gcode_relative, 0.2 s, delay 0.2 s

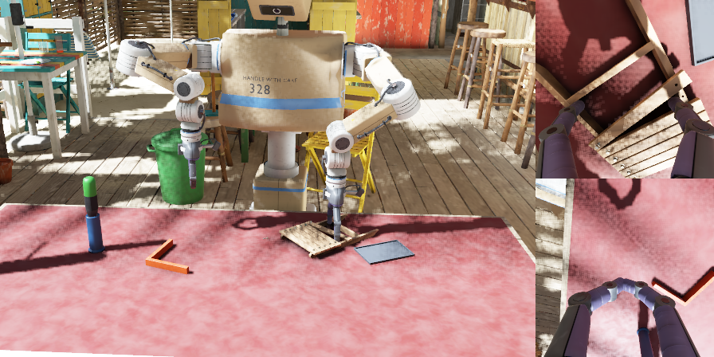R 345 -236 152, 1 0 -100, 96 29 0, 0, tips 0 -6 144, 0 1 143. L 326 196 24, 0 -1 -100, 98 19 0, 116, tips 0 68 146, 0 -64 148. Base. Camera 1926 194 828, -92 -12 -37, -13 99 0

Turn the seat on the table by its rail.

T2 G91 G1 X-2.8 Y-1.5 Z0.0 A-0.1 B0.1 C-4.1 S126.1
T2 M100 (index) 0.0 -1.0 -1.3
